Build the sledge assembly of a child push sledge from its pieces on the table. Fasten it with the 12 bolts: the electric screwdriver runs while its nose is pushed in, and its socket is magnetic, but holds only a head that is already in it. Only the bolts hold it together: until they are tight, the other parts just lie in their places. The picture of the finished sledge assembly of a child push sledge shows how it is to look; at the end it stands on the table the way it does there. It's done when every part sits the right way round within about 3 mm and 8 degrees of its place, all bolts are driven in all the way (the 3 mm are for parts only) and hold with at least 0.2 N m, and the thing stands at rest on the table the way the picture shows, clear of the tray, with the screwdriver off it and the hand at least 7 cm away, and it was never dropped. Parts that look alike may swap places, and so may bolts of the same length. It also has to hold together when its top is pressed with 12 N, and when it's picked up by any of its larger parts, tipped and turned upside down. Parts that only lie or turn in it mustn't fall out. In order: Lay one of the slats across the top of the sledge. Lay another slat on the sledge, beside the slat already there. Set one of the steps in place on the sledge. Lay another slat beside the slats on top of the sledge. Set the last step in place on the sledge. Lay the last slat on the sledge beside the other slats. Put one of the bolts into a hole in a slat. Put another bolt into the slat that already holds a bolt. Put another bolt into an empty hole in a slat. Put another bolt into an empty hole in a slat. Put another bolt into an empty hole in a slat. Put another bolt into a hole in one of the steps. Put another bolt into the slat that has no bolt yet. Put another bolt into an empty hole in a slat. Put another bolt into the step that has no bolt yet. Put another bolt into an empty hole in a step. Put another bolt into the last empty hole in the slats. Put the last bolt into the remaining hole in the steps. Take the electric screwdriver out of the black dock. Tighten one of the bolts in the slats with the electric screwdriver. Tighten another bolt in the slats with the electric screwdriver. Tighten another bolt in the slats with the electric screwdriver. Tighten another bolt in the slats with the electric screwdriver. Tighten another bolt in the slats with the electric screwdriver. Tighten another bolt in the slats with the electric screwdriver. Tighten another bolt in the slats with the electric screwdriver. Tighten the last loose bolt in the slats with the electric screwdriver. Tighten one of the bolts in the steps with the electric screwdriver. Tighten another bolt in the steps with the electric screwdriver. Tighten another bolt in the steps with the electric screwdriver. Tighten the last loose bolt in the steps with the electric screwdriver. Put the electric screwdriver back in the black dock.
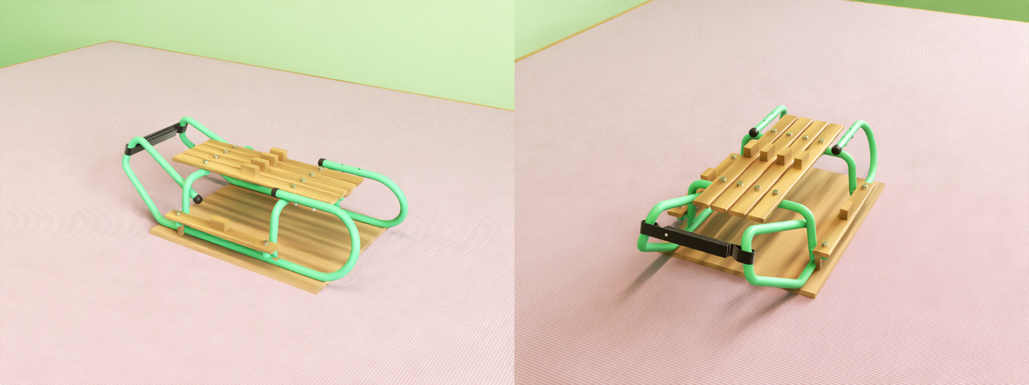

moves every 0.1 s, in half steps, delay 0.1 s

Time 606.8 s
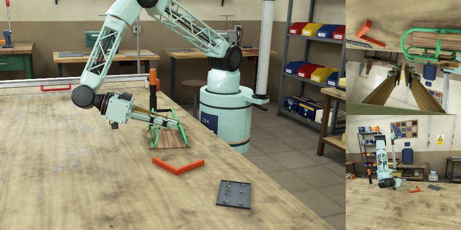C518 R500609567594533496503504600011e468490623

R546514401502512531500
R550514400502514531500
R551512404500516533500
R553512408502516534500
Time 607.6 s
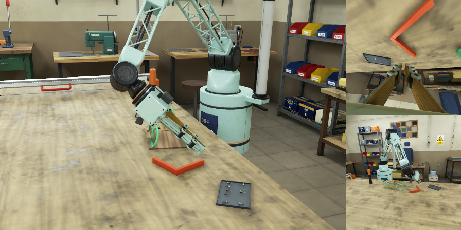C518 R524615526569572488516501599011e502473610

R574514429506516541500
R575514438508514539500
R576512445508514539500
R576514448509514538500
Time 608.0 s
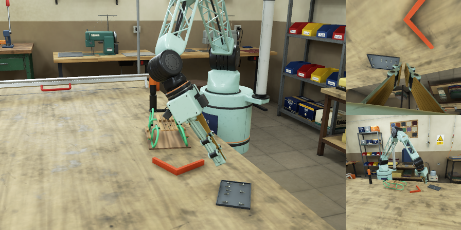C518 R542619511543590490526499597011e531464604

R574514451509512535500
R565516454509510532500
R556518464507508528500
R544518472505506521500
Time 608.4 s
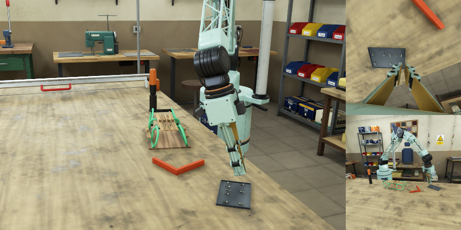C518 R556622501521598495533498594011e550466598

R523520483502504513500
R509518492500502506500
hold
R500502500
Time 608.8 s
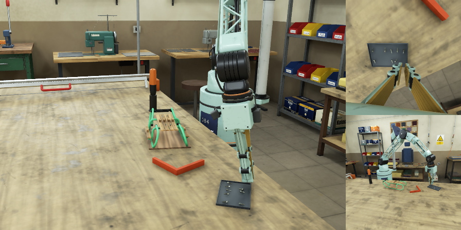C518 R559625499515599497534498594011e555468595

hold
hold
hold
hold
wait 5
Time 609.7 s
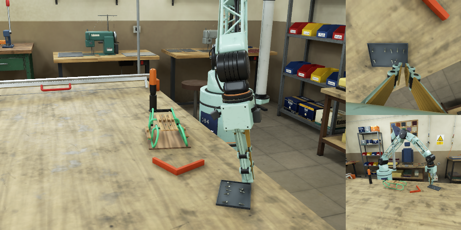C518 R559625499515599496534498594011e555468596

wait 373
R498500496500494500500
R497500489500488500500
R493502481499482499500
R492502479499476499500
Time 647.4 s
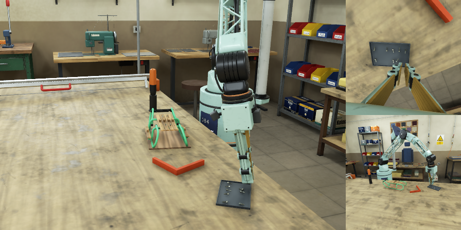C518 R559625497516599497527499596011e554470594

R492502479499476499500
R495502485499482499500
R497500489500488500500
R498500493500494500500
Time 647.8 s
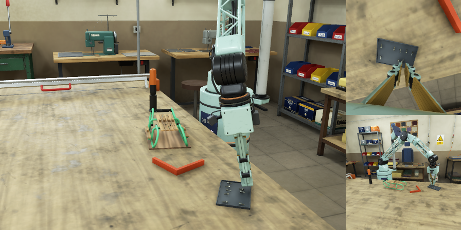C518 R557625493517599499512499599011e553474591

hold
hold
hold
hold
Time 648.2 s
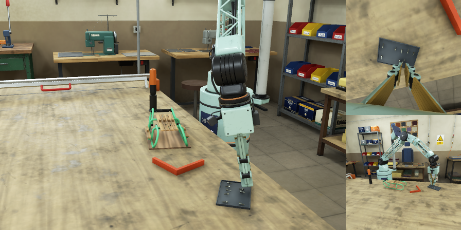C518 R557625493517599499512499599011e553475591

R500500500500498500500
hold
hold
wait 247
R500504497500490497500
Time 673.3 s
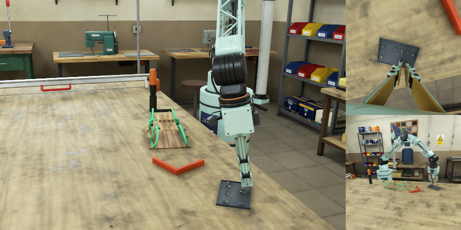C518 R557625493517599499511499599011e553475591

R500508494500480497500
R498512493500484497500
R500508497
R500506500
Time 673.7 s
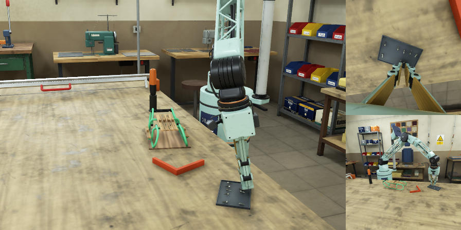C518 R557627492519598501500499600011e552478589

R501504501
hold
R502500504
R503500505
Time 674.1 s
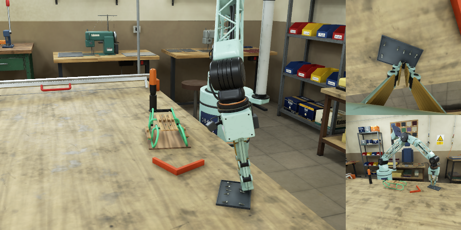C518 R557628492519598501501499600011e552478589

R503500505
R502500504500502500500
R502498504500506500500
R502500504500514500500
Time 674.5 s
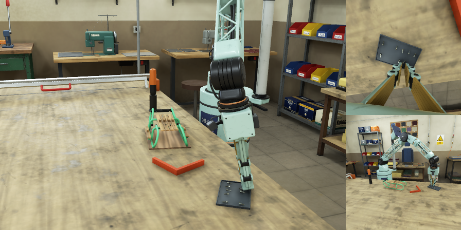C518 R558628493519598501503499600011e552477589

R503500503500520500500
R502500504500524500500
R502500504499524501500
R502500504500524500500
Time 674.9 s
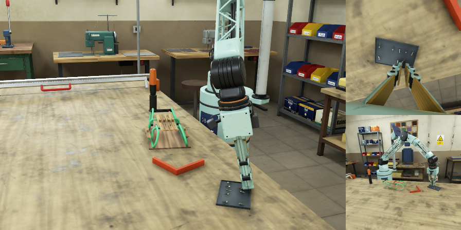C518 R558628494519598498518499598011e552475591

R503500503500524500500
R501498501500514500500
R501498501500504500500
R499500499
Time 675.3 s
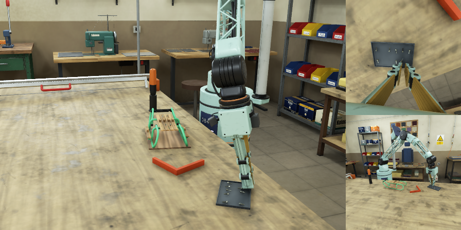C518 R558628495518598495531499595011e553472593

R498500496
hold
hold
hold
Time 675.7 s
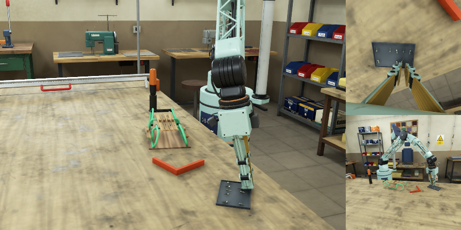C518 R558628494518598495531499595011e553473592

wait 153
R500496500
R500490500
R498480496501500501500
R494470492500498503500
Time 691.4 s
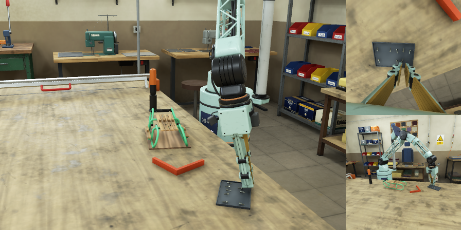C518 R558625494518598495531499595011e553472593

R482474476502490507500
R463482454505480512500
R454500437505474515500
R450506433504472517500
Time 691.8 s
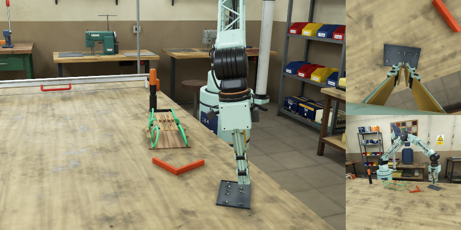C518 R551621485511599500518498598011e553478588

R454514440501476517500
R463520451499482516500
R476520467498488511500
R488520481
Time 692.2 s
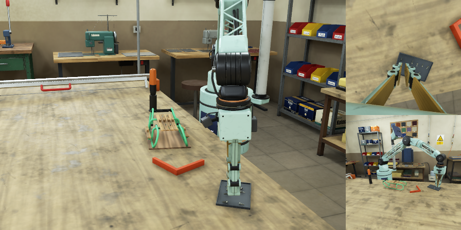C518 R543624475502600503504497600011e552491581

R495512493497498503500
hold
hold
hold
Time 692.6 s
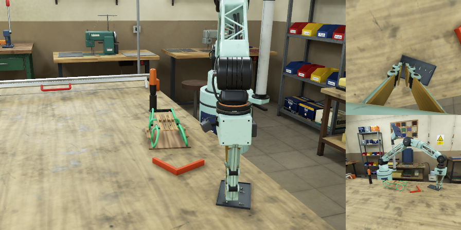C518 R543626474501600502503498600011e552492580

hold
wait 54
R500502500
R501508499499496501500
R501512499
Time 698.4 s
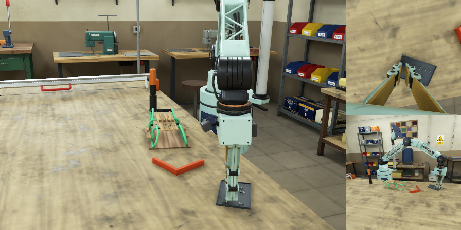C518 R543626474500600501502499600011e553492580

R501512501
R499510501500498500500
R500506500
R500504503
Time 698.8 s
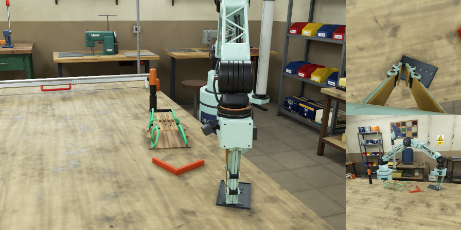C518 R543629474500600501500499600011e553493580

R502500507
R500500508
R502500507
R500500506
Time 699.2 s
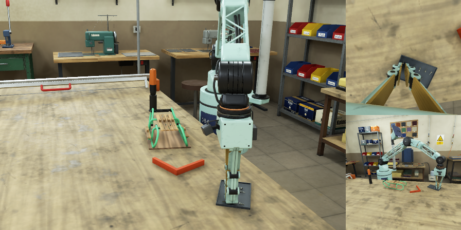C518 R543629475500600501500499600011e553492580

R500500506
hold
R500500503
hold
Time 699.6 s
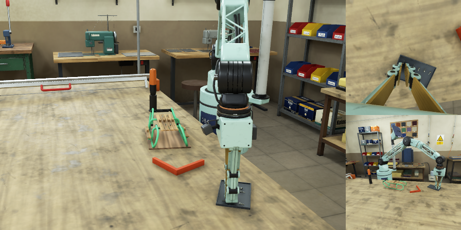C518 R543629476500600501500499600011e553490581

R500498497
R500498494
hold
hold
